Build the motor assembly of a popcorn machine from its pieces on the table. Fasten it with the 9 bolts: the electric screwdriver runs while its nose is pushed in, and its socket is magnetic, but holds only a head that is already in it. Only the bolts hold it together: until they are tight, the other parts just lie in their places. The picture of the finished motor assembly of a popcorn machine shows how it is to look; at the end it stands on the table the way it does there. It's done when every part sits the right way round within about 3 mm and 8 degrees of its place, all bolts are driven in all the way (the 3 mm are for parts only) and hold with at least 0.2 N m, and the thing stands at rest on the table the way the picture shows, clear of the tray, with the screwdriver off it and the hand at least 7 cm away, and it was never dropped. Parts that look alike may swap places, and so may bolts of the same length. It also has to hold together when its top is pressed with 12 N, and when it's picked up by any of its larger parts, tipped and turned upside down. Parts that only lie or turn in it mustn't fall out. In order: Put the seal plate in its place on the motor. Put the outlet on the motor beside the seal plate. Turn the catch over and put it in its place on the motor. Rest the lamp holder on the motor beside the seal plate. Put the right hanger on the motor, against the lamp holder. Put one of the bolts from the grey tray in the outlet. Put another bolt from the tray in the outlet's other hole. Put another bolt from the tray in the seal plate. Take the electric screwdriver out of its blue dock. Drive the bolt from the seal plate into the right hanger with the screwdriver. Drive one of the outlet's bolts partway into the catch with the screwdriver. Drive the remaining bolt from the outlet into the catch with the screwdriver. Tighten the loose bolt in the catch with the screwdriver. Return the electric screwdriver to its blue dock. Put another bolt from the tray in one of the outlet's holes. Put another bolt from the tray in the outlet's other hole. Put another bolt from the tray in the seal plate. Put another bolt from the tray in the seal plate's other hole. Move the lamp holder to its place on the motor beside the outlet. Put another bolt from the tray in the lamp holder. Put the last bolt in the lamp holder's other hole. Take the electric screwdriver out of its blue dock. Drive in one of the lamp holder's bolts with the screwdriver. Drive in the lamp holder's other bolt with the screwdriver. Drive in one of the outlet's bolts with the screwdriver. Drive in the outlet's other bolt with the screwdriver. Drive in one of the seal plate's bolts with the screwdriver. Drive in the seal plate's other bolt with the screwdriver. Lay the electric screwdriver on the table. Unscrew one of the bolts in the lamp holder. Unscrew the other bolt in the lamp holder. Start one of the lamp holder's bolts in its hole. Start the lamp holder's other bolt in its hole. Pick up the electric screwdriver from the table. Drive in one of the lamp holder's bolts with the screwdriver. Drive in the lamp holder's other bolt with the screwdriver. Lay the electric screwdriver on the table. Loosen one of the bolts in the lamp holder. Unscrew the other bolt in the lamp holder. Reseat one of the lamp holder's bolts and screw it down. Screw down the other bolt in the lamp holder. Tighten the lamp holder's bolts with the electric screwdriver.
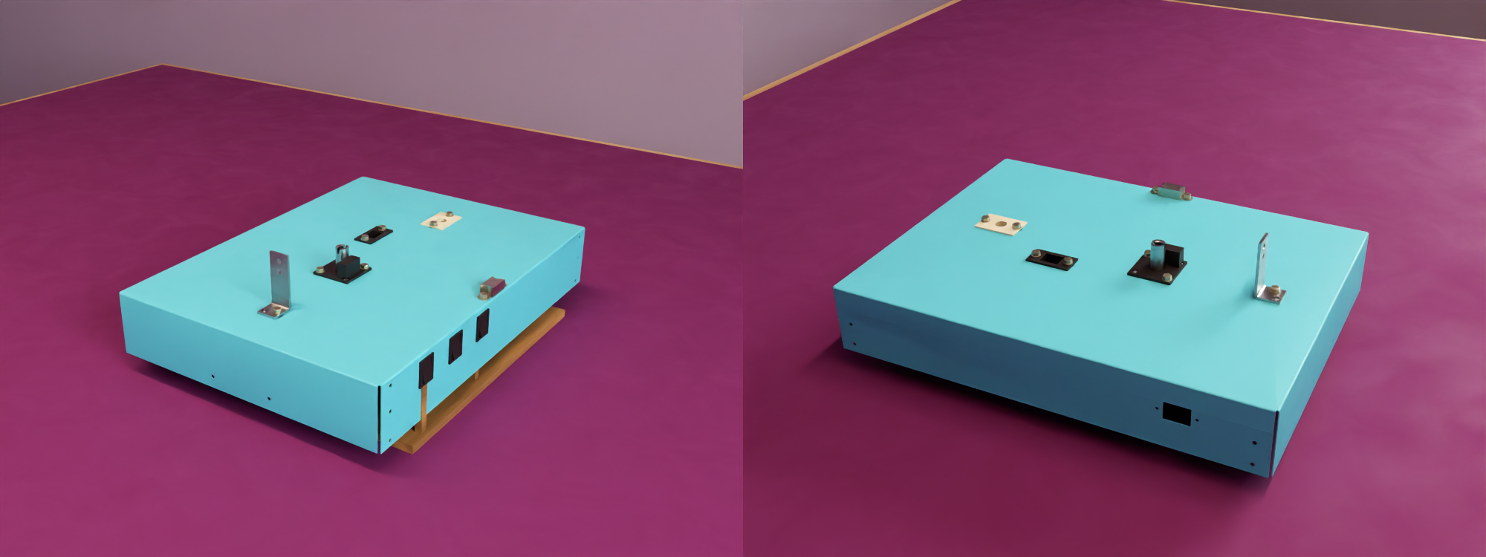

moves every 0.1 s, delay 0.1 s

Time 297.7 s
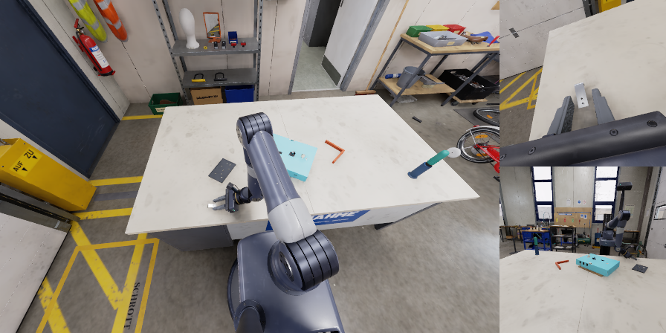C554 R461697337412546492491500600032e509586350 E494554

R501499499
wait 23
R500500499500500500494
hold
hold
R501500499500500500494
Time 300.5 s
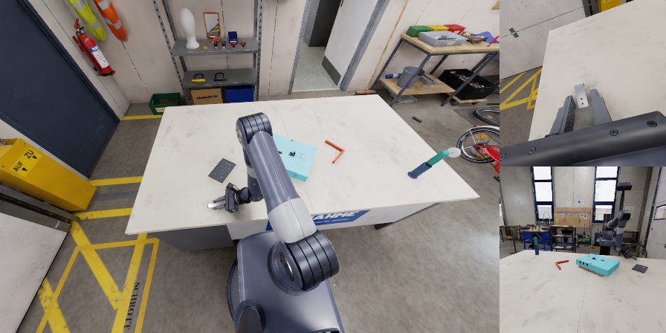C554 R461697337412546492491500600026e509586350 E494554

hold
R501500499500500500494
hold
R500500499500500500494
hold
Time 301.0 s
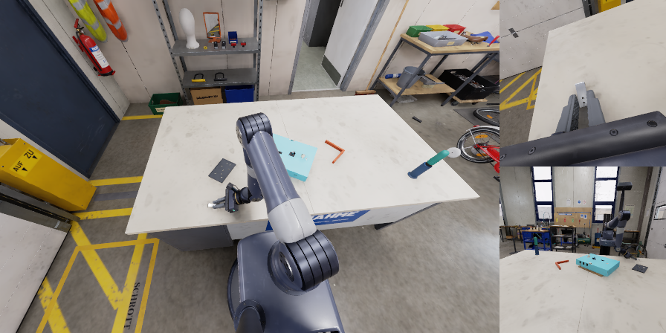C554 R461698337412546492491500600015e509587350 E494554

hold
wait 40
R501498499
R501489499
R501477500
R502465501501501500500
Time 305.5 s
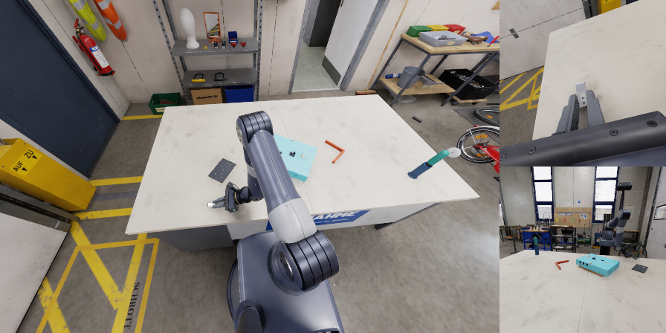C554 R461694337412546492491500600015e510584350 E494554

R506457503503501500500
R518459510507503498500
R531466517511506496500
R539474522513508494500
R543479524514509492500
